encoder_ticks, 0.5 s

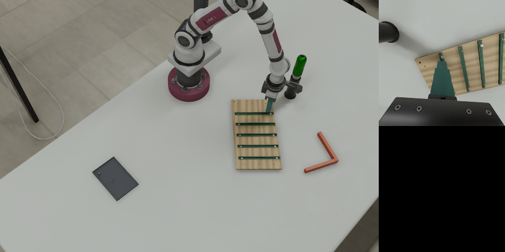R joints -19 33 121 -8 31 168, 321 110 46, 0 0 -100, 38 -92 0, 0. Camera 769 -769 1345, -39 39 -83, 71 71 0
1834,2421,3421,1963,2399,3963,0

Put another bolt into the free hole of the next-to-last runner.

1869,2429,3407,1962,2406,3825,14
